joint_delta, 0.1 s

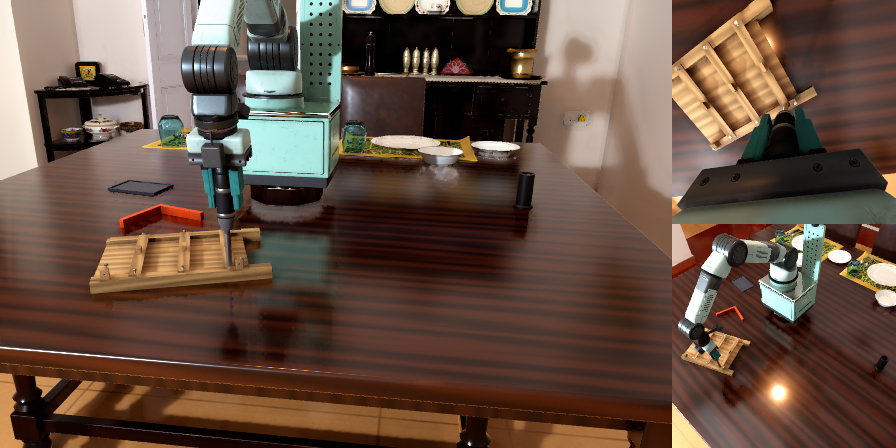R joints -4 54 0 80 1 56 2, 538 9 148, -17 0 -98, -1 100 1, 32. Camera 1436 313 429, -94 -12 -33, -13 99 1

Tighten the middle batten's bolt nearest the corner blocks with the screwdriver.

R503506504498504503496468
